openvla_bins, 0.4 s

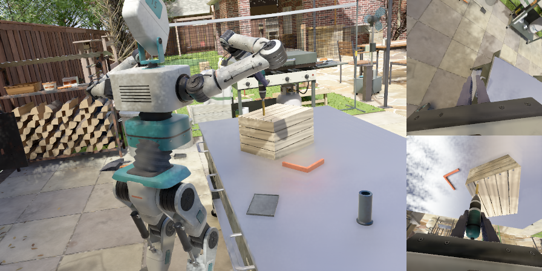R 278 -242 1564, 65 69 31, -17 -27 95, 34. L -287 -266 2057, 27 67 69, 69 -63 35, 12. Base. Camera 1380, -11 -95 -29

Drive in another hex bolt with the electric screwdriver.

125 135 129 128 128 128 0 128 128 128 128 128 128 24 128 128 128
